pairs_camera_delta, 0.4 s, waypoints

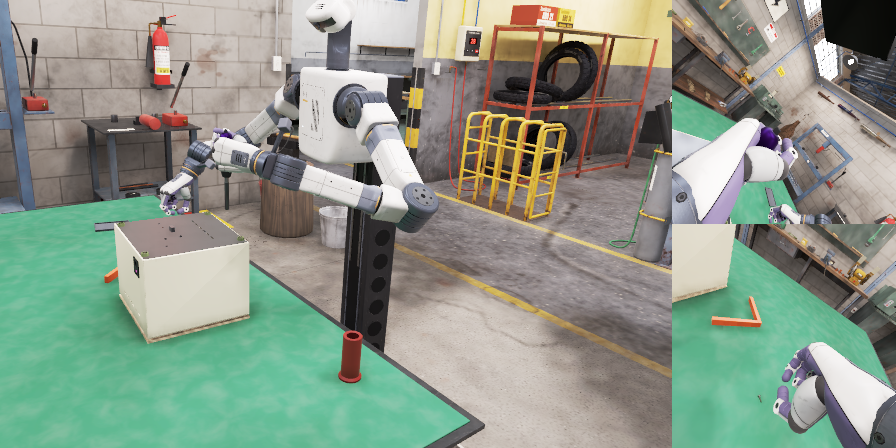R -516 -26 1732, -1 98 20, -78 12 -62, 0, tips 17 36 107, 19 58 108, 6 43 74, -9 40 66, -22 39 59. L -281 -208 1304, -45 -39 80, 87 3 50, 0, tips 35 -64 102, 20 -38 67, 5 -37 67, -9 -33 63, -22 -31 60. Base. Camera 655, 5 -94 -32

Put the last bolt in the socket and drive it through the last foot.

R: position x=-3 y=+42 z=+16 rotation rx=-3.4 ry=+24.9 rz=+7.0 thumb thumb_x=+0 thumb_y=+0 thumb_z=+0 index index_x=+0 index_y=+0 index_z=+0 middle middle_x=+0 middle_y=+0 middle_z=+0 ring ring_x=+0 ring_y=+0 ring_z=+0 little little_x=+0 little_y=+0 little_z=+0 | L: position x=+0 y=-1 z=+0 rotation rx=-0.3 ry=+0.0 rz=-0.1 thumb thumb_x=-1 thumb_y=-1 thumb_z=+0 index index_x=+1 index_y=-6 index_z=-9 middle middle_x=+0 middle_y=-9 middle_z=-8 ring ring_x=-2 ring_y=-11 ring_z=-9 little little_x=+0 little_y=-8 little_z=-13
